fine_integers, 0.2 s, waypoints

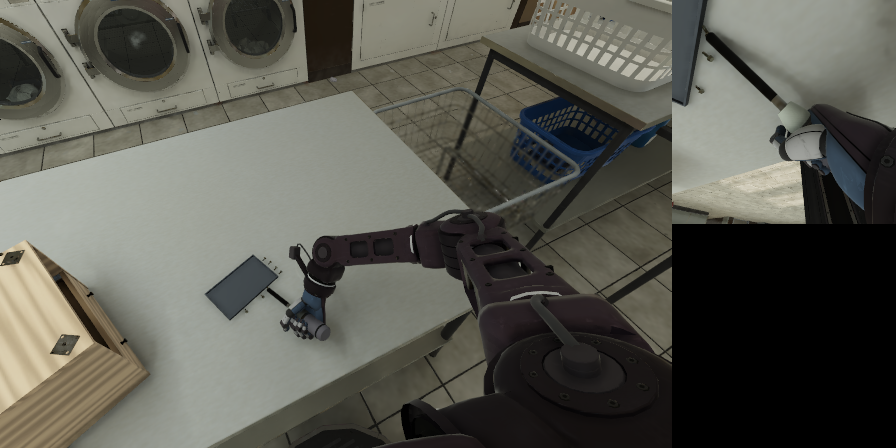R 368 -37 49, -33 93 -18, -17 -25 -95, 0, tips 30 53 86, 16 30 60, 4 29 59, -7 25 55, -18 24 54. Base. Head -26 51. Camera 119 -35 696, 56 -27 -78, -44 -90 0
36816,-3659,4866,-17714,-832,4325,0,2958,5316,8618,1648,2993,5965,434,2869,5935,-728,2513,5521,-1790,2410,5448,0,0,0,-4503,8972

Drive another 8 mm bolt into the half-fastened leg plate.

37069,-3575,5372,-16770,-444,4299,0,2842,5557,8520,1785,3889,4488,393,3669,4733,-928,3612,4621,-1839,3324,3954,1,-10,0,-4484,8970
